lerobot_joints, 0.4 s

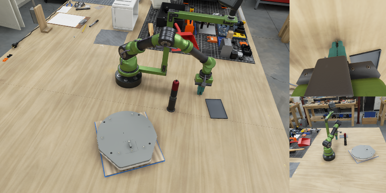R joints -55 49 45 96 -59 62 -84, 27 454 12, 1 0 -100, -8 100 0, 6. Camera 1027 251 896, -71 -10 -70, -18 98 5
{"j1.pos": -55.2, "j2.pos": 49.5, "j3.pos": 44.7, "j4.pos": 96.3, "j5.pos": -59.5, "j6.pos": 61.8, "j7.pos": -84.0, "grip.pos": 6}

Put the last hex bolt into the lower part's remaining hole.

{"j1.pos": -54.1, "j2.pos": 47.5, "j3.pos": 45.5, "j4.pos": 96.3, "j5.pos": -58.2, "j6.pos": 63.5, "j7.pos": -84.7, "grip.pos": 5}
